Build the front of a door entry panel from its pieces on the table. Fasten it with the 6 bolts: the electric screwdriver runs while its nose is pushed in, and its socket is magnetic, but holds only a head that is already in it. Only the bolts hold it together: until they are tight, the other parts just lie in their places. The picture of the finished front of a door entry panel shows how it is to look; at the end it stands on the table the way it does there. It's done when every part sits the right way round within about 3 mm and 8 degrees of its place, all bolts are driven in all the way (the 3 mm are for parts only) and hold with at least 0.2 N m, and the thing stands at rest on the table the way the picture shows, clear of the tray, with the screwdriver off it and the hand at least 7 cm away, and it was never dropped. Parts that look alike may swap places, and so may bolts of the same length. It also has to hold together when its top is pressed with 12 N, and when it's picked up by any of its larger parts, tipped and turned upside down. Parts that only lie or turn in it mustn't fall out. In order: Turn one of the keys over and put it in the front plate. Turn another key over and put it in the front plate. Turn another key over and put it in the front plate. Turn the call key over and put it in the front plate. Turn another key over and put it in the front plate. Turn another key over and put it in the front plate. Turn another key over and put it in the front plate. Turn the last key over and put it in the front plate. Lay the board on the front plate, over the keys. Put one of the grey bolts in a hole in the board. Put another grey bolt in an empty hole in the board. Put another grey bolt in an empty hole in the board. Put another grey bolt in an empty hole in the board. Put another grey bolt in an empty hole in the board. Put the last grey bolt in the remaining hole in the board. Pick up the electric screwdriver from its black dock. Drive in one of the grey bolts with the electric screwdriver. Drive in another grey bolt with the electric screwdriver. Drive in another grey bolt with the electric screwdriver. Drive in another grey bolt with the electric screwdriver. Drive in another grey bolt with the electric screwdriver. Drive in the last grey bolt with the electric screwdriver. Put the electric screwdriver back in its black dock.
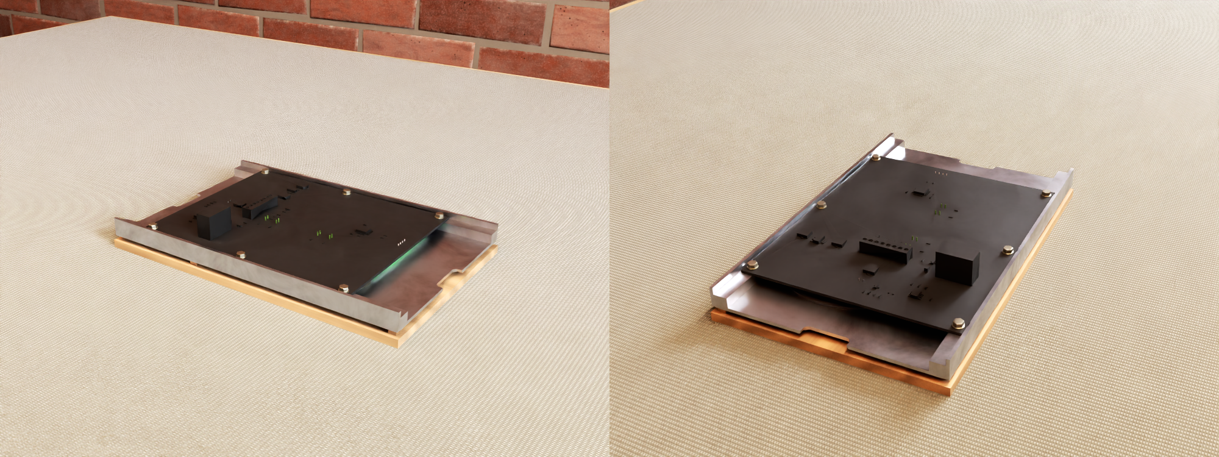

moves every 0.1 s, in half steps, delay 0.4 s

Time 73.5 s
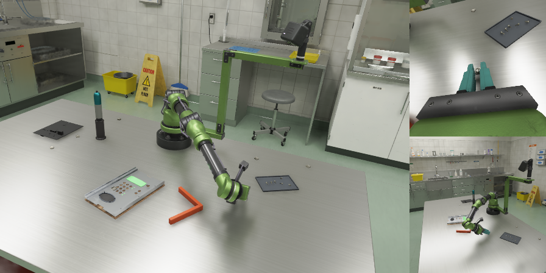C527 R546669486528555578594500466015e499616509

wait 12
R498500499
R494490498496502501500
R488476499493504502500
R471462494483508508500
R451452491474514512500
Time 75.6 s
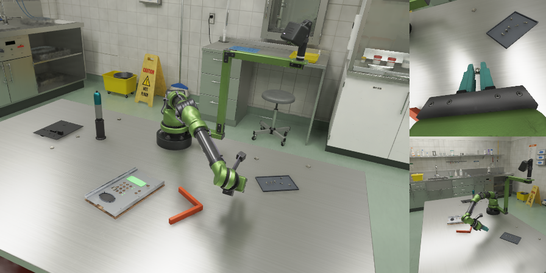C527 R539661484530566569592500460015e491597511

R404488480456526533500e477416575
R404498480455526535500
R402512479456526538500
R402522477460528539500
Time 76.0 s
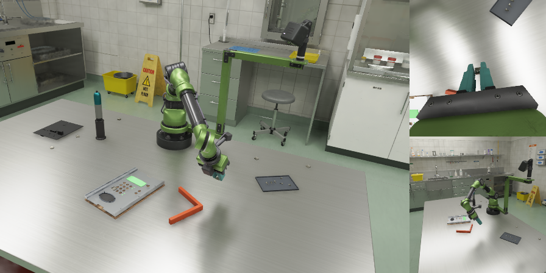C527 R520653481526589537582500443015e481570526

R407534477464526540500
R409542477466524540500
R417550479470524540500
R424556481475522537500
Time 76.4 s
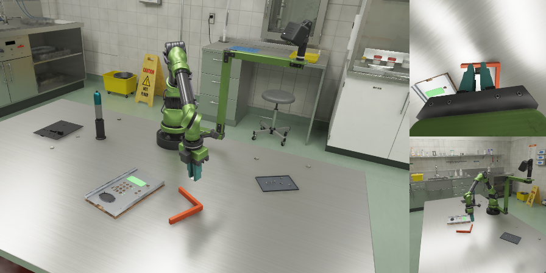C527 R499655476503600504568500427015e481558539

R444554485482514528500
R467548491489508516500
R486538498497504503500
R499524502505502491500
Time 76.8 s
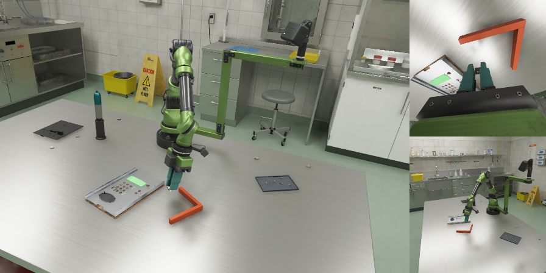C527 R480665472473595484554501416015e488559539

R505512504511502482500
R510504503515500477500
R513504506515498475500
R513504506513498475500
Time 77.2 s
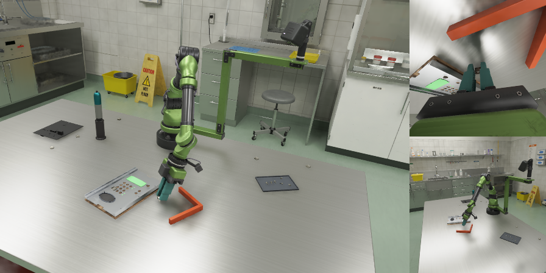C527 R476674471469593482550500413015e490563534

R512504503513500475500
R512506503515500475500
R512506503513498475500
R512508503513498475500
